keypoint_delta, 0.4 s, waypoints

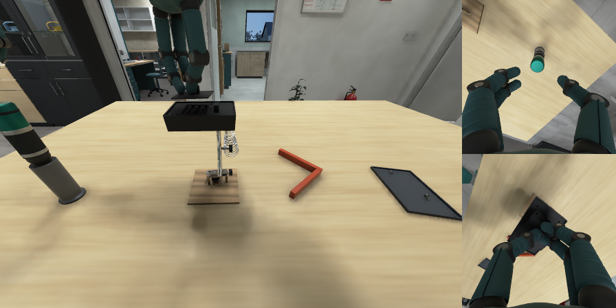R -66 50 264, 0 100 0, -65 0 76, 0, tips 0 -4 144, 12 11 145, -12 7 146. L -371 6 239, 3 100 -1, -86 2 -51, 59, tips 0 39 146, 12 -38 146, -12 -37 146. Base. Head 0 35. Camera 286, 0 57 82, 100 0 0

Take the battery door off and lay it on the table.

R500492501503499495497499502t500503499i500500500m500495498 L499501499502500502502499502t500501500i500500500m500500500 B500500500
